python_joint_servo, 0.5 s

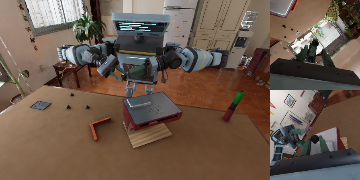R joints 125 44 -81 112 -83 28 38, 545 -10 347, 36 88 -31, 68 -48 -56, 28. L joints 140 49 -97 115 -65 20 116, 529 34 363, 35 -89 -30, 64 0 77, 46. Torso joints 356. Base. Camera 1099 147 649, -82 -14 -55, -19 98 3
right.servo_j([2.187, 0.770, -1.411, 1.947, -1.456, 0.497, 0.657])
right.gripper.move(0.028)
left.servo_j([2.452, 0.860, -1.691, 2.002, -1.130, 0.342, 2.024])
left.gripper.move(0.046)
torso.move(0.356)
base.move(0.000, 0.000, 0.000)

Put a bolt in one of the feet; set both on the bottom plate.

right.servo_j([2.187, 0.773, -1.411, 1.949, -1.455, 0.497, 0.656])
right.gripper.move(0.000)
left.servo_j([2.479, 0.820, -1.738, 1.992, -1.176, 0.299, 2.083])
left.gripper.move(0.042)
